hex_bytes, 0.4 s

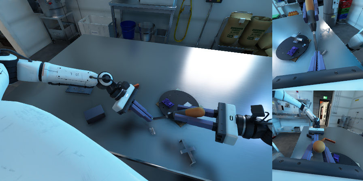R 161 402 257, -87 25 42, 44 7 89, 34. L 58 511 296, 72 62 -30, -38 0 -92, 3. Base. Head 33 48. Camera 1315, 0 74 68, 100 0 0

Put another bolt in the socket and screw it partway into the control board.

83C8017AF800800800FFF800800800800800800F55800800800800800
